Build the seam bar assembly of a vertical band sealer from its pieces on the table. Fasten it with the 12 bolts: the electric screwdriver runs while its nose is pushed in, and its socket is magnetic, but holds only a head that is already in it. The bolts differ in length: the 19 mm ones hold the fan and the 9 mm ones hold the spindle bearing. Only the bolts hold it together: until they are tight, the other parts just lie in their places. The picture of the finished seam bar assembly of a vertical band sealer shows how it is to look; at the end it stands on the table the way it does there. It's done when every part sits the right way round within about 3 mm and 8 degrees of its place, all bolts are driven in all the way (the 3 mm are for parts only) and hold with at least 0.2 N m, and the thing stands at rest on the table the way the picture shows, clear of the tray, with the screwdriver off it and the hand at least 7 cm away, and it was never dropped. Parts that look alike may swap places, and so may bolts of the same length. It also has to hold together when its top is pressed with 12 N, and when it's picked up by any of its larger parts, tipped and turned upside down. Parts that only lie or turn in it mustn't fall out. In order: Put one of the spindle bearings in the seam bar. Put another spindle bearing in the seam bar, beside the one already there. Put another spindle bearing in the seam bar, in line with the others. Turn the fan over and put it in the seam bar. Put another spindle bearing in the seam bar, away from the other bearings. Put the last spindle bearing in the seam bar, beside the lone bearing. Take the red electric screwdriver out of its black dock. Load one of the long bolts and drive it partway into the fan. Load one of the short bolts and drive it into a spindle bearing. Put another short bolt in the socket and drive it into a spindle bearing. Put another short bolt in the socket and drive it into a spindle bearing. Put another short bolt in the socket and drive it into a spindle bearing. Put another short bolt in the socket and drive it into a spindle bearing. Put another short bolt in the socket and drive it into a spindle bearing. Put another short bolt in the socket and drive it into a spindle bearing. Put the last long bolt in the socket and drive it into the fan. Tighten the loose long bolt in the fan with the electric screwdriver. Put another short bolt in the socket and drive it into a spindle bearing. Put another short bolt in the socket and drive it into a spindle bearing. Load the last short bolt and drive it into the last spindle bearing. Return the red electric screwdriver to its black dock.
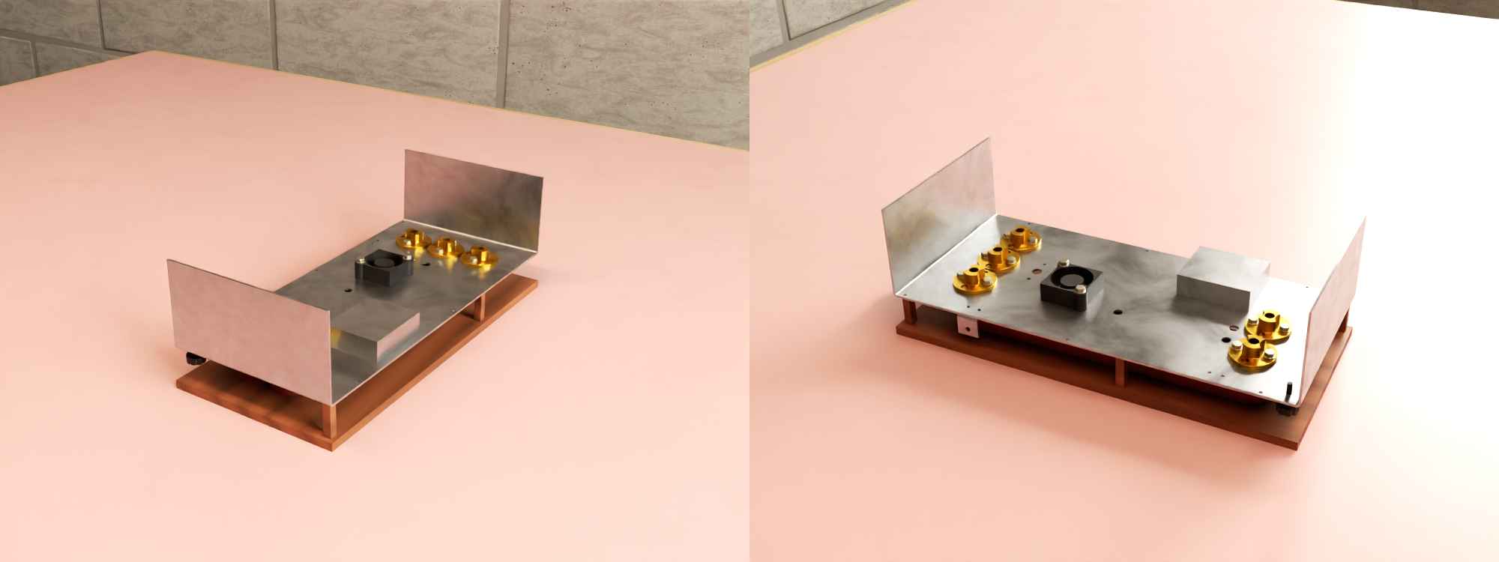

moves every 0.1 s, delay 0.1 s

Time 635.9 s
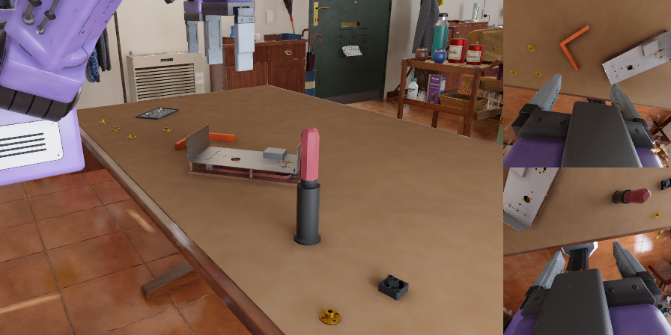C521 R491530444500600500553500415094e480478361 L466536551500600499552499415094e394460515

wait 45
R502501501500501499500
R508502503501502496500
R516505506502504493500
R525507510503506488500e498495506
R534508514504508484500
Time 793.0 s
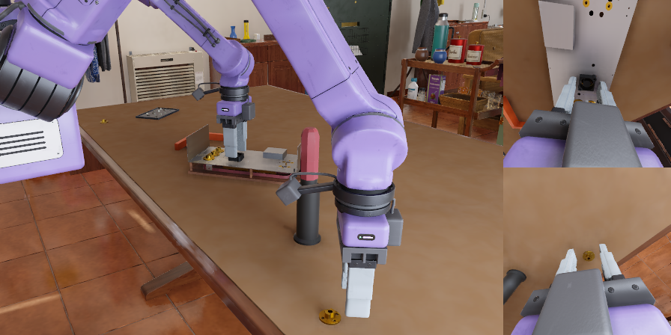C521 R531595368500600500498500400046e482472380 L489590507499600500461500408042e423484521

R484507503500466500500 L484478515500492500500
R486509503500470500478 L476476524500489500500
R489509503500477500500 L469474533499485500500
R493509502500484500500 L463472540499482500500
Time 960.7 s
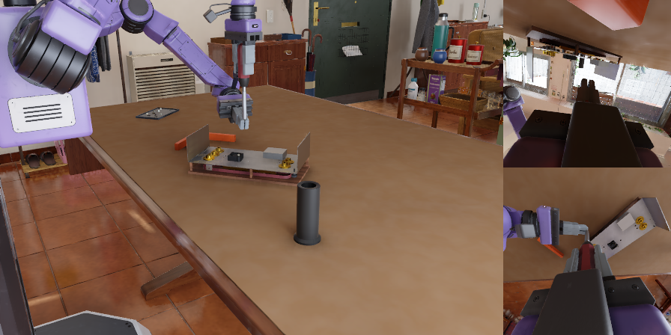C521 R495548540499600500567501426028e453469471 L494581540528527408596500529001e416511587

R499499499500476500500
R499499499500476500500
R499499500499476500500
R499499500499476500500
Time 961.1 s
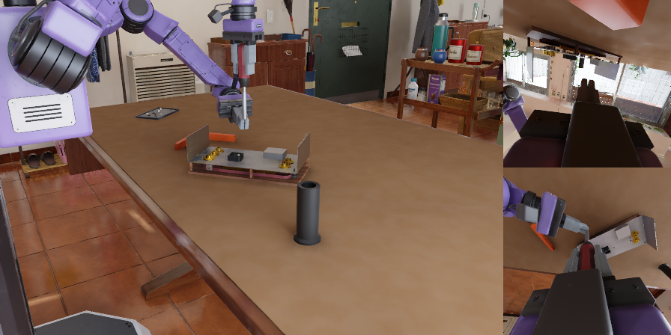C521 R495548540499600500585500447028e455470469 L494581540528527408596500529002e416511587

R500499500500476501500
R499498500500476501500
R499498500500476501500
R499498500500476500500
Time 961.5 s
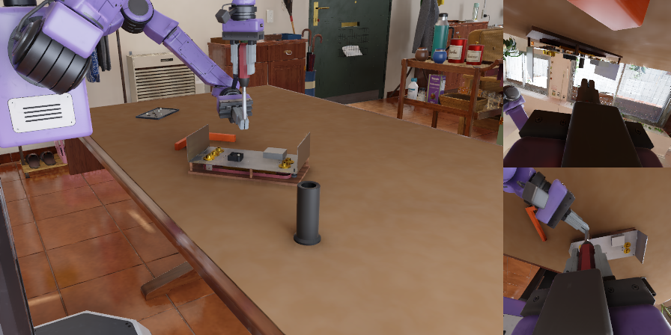C521 R495548540499600499596501472028e458471468 L494581540528527408596500529001e416511587

R499498500500476500500
R500499500500476501500
R500499500500476501500e511506494
R500499500500476501500
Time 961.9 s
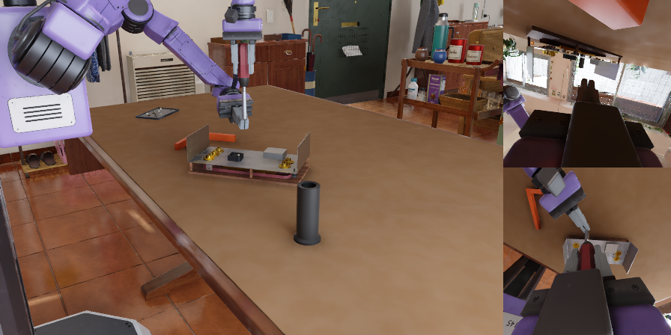C521 R495548540499600499600501499028e460472466 L494581540528527408596500529001e416511587

R500499500500476500500
R499499499500478500500
R499499499500482500500
hold
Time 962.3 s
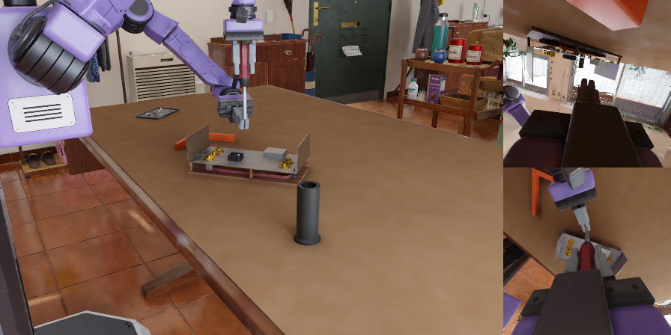C521 R495548540500600499597500524028e463474465 L494581540528527408596500529002e416511587

R500500500500494500500
hold
hold
hold
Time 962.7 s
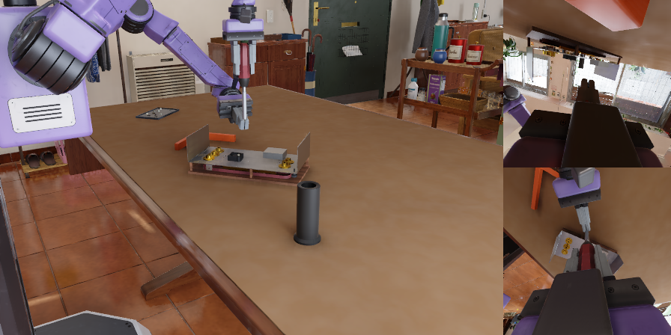C521 R495548540500600499596501529028e464474464 L494582540528527408596500529001e416511587

hold
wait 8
L499500499500500500515
L499500499500500500508
hold
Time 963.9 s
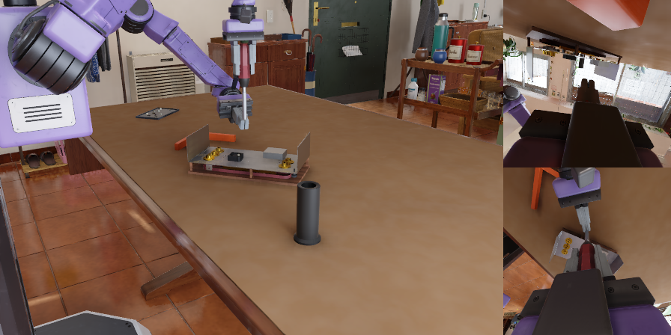C521 R495548540500600499596501529028e464474465 L494582540528527408596500529014e416511587

L500500500
hold
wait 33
L499499502
L498499504
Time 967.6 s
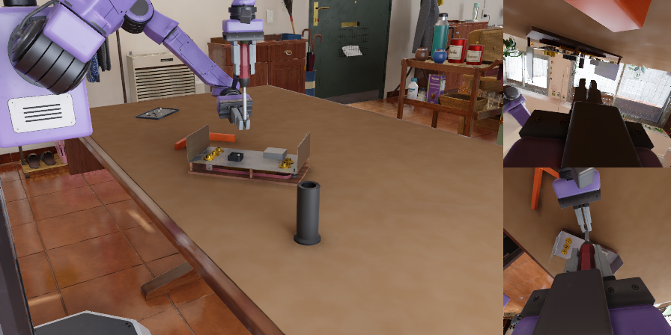C521 R495548540500600499596500529028e464474464 L494582540528527408596500529008e416511587

R499497499 L497499508
R499496499 L495499512
R499494498500502500500 L492500518501503500500
R498493497500505500500 L488501523504506501500
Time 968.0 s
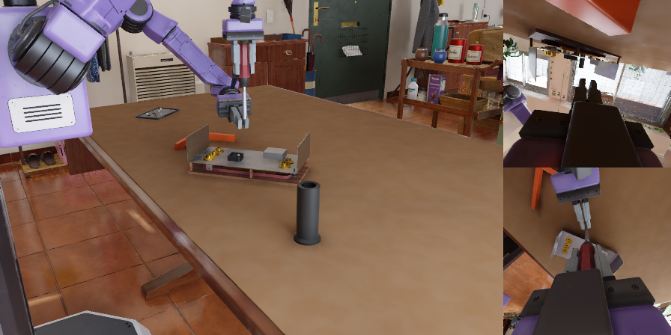C521 R495547540500600499596500529028e463474464 L493581543527527408596500529008e415511588

R495494492500511500500 L482503530507513502500e500501500
R491497487500517500500 L476504536511519502500
R487501480500525500500e489484485 L470505542515526501500
R484505474500531500500 L466506546519531501500
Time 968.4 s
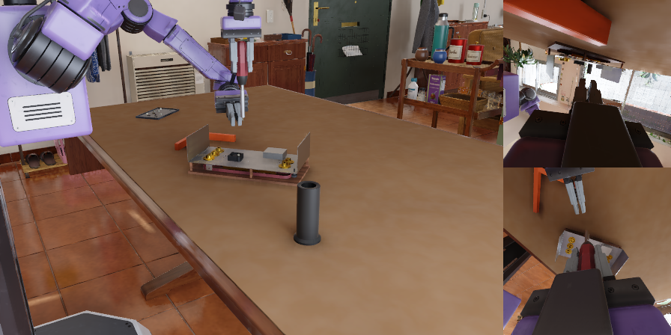C521 R492547536500600500599500512028e461470461 L486582554510537408599499511008e415512588

R482508470500536500500 L464506550521534499500
R480509468500538501500 L463506552522536498500
R480510467500540501500 L462506554522536495500
R480510466499540501500 L463507556521537493500
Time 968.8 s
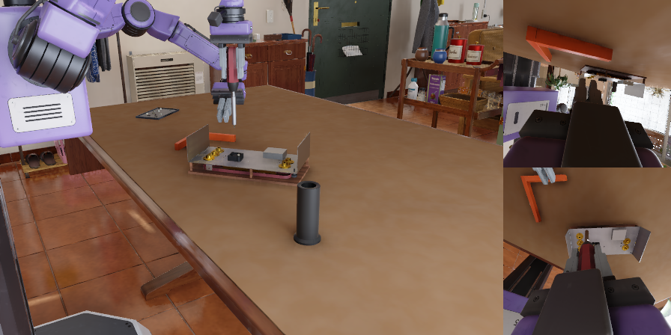C521 R486550526499600500596501471028e454463455 L474585571478558421596499473008e417514587

R481510466499540500500 L465507557520537491500
R481510467499540500500 L466507558519537490500
R481510468500539500500 L467506558518537488500
R482511469500537500500 L468504558517537486500
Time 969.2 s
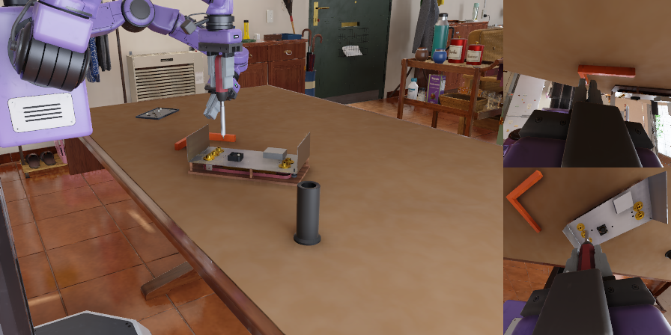C521 R480553515499600500573501432028e444457452 L463587589460576449578498437008e417509586

R484512474500531500500 L469504557515537484500e488458496
R487512480499525500500 L470504556513537482500
R492511487499516500500 L471505556511537481500
R496510492500509500500 L472505557510537480500
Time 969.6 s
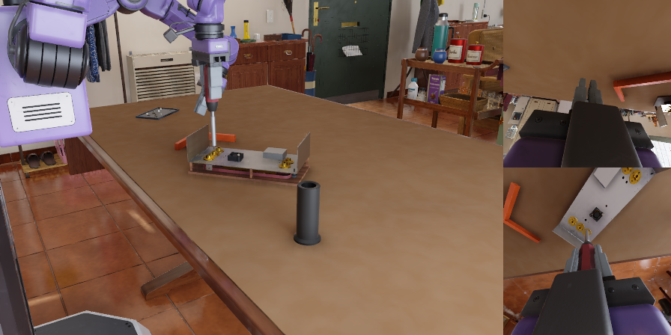C521 R476558508499600500548500413028e437455451 L453589607461589478546498411008e412496586

R498508497500504500500 L472505557508537479500
R499505499 L473505555506537478500
L474504553503537478500
L475504551501537478500
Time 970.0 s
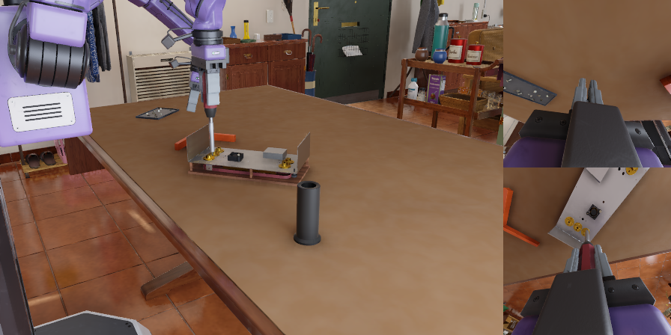C521 R475560507499600500545500411028e437455452 L444591626479598497506498400008e399486592

L473503550498536478500
L472503549496536479500
L473502548494536479500
L474502548492536480500
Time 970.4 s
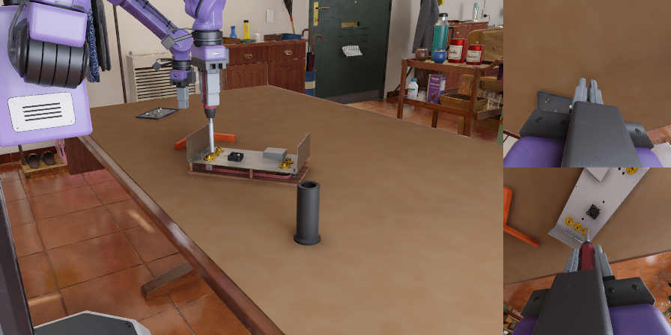C521 R475560507499600500545500411028e437455452 L435592642503600497466498406008e378488605

L474503547491535481500
L474504544489534482500
L475505538489530485500
L478507531490526488500
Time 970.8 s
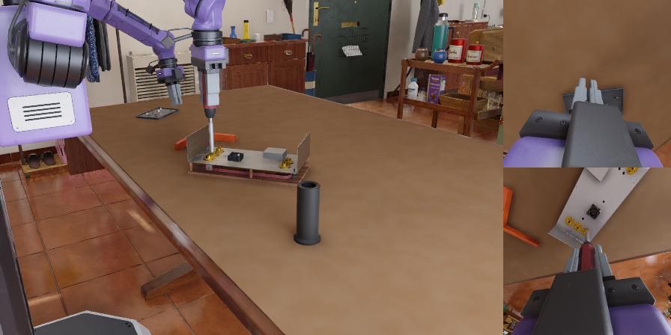C521 R475560507499600500545500411028e437455452 L428593657519596480432498426008e363503615

L483508522493519491500
R500500499 L489509514495513494500
L494507507
L498505503
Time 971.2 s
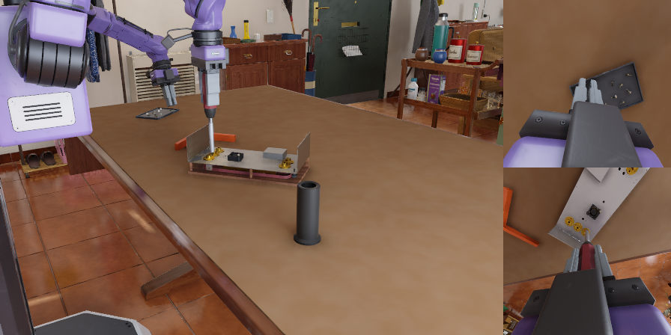C521 R475560507499600500545500411028e437455452 L423596663522593470420499440008e364512617

L500503501
hold
R500499500
hold
hold
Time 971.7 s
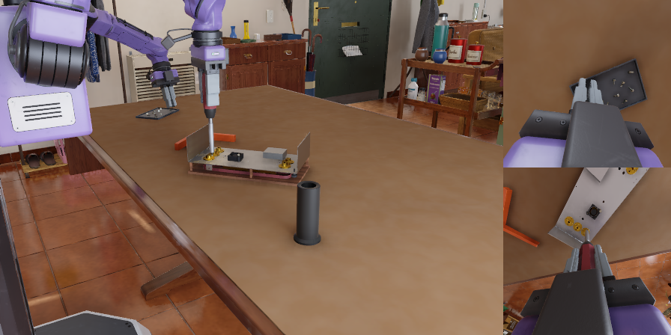C521 R475560507499600500545500411028e437455452 L423597663522593470420500440008e365513617

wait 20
R500500500
R500502500
R500503500
R500503500
R500503500
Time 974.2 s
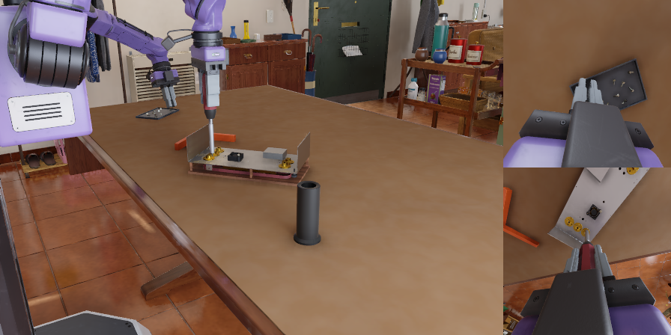C521 R475561507499600500545500411028e438455452 L423597664522593470420500440008e365513617

R500503499
R499502500
hold
R499501500
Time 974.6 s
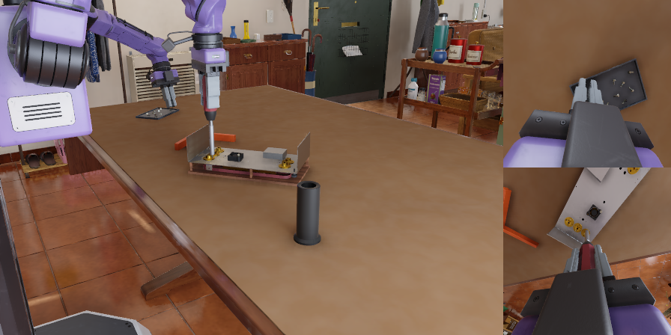C521 R475562507499600500545500411028e438455453 L423597663522593470420500440008e365513617

R499500499
R499500498
R500500498
hold
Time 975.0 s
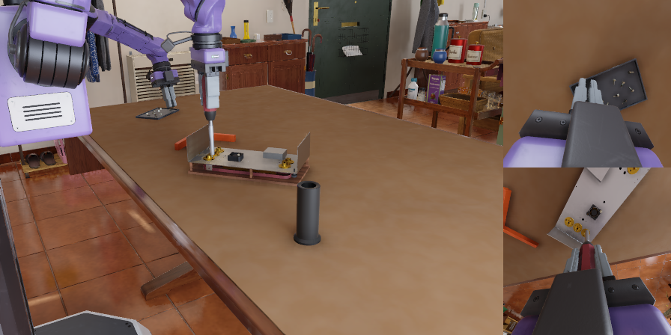C521 R475562507500600500545500411028e438455452 L423597664522593470420500440008e365513617

R502500499
R502500500
R502500501
R500499502
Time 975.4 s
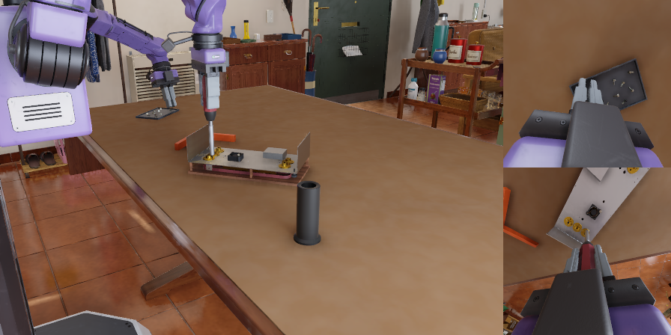C521 R475562507499600500545500411028e438455453 L423597663522593470420500440008e365513617

R499498502
R498499502
R497499501
R497500499
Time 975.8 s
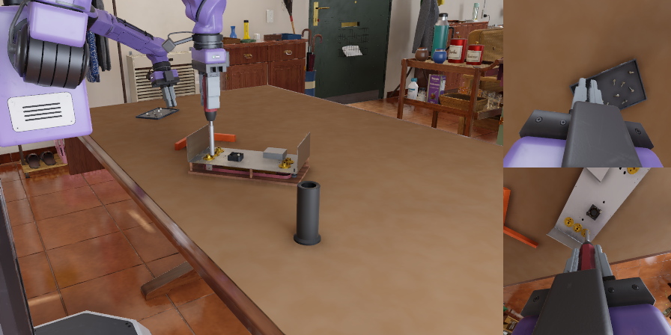C521 R475562507499600499545500411028e438455453 L423597663522593470420500440008e365513617

R498500498
R500500498
R501500500
hold
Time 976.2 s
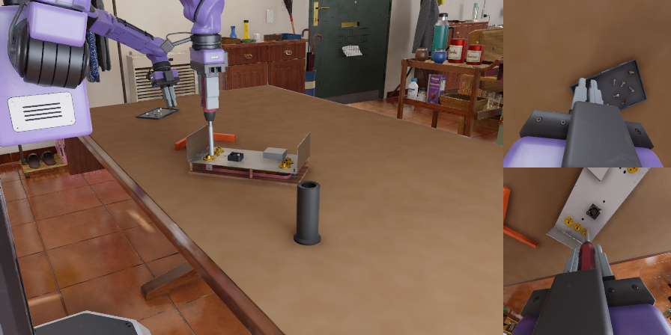C521 R475562507500600500545500411028e438455453 L423597663522593470420500440008e365513617

hold
hold
R500499500
hold
hold
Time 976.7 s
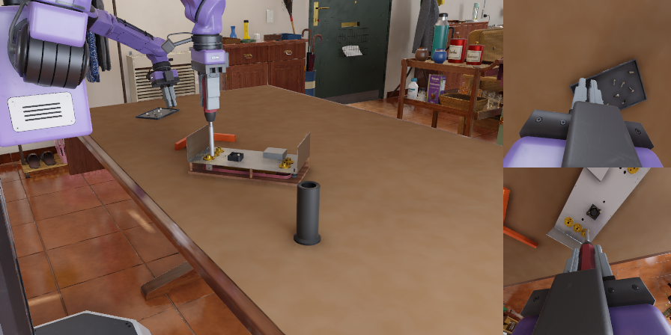C521 R475562507499600500545500411028e438455453 L423597663522593470420500440008e365513617

Re491501505
hold
hold
hold
hold
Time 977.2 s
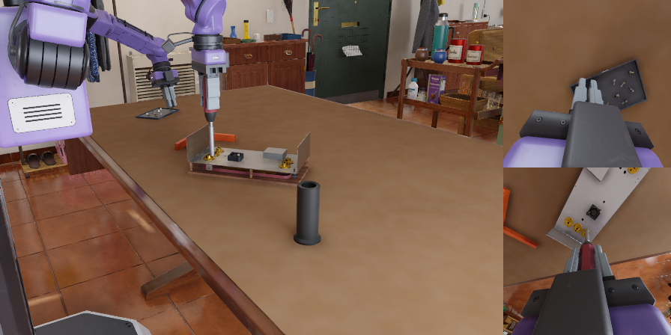C521 R475562507499600500545500411028e436456455 L423597664522593470420500440008e365513617

R500503500
R500507500
R500510500
R499512500
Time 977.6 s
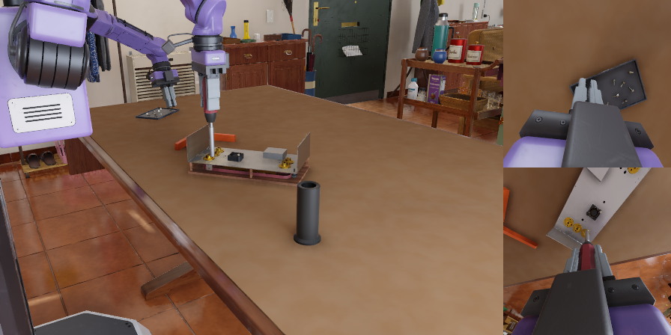C521 R475563507499600499545500411028e436456455 L423597663522593470420500440008e365513617

hold
R500507500
R500506500501500501500
R500505500
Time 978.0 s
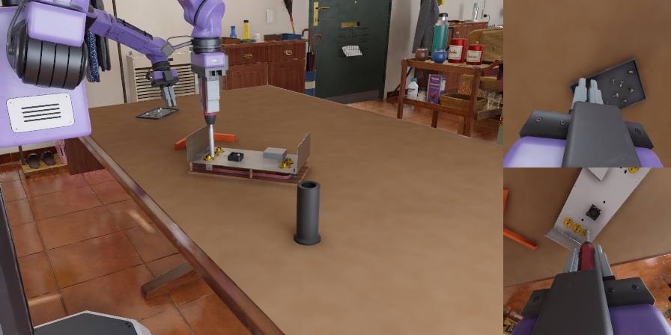C521 R475564507500600499545499411028e436456456 L423596663522593470420500440008e365513617

hold
R500505500
hold
hold
